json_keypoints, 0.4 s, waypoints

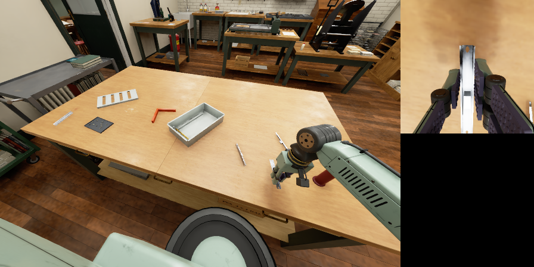R 548 -207 826, 0 0 -100, -17 98 0, 15. Base. Head 17 47. Camera 232 23 1341, 65 20 -73, 29 -96 0
{"arm": {"points": [547.6, -207.2, 946.0, 551.2, -224.8, 826.0, 545.1, -190.0, 825.9]}, "base": [0.0, 0.0, 0.000], "head": [0.298, 0.822]}

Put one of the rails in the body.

{"arm": {"points": [575.0, -131.5, 974.8, 580.2, -144.9, 854.9, 571.2, -118.8, 854.8]}, "base": [0.3, 0.2, 0.000]}
